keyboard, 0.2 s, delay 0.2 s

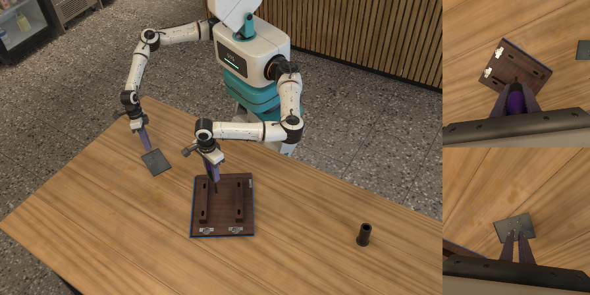R -483 1395 1315, 13 96 -23, -6 24 97, 12. L -161 1268 1017, 1 100 1, -64 -1 77, 31. Base. Camera 1479, -8 74 67, 99 10 0

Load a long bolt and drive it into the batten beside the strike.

R> d4 f14 s1 i5 e9 j2 L> d16 f8 s41 x8
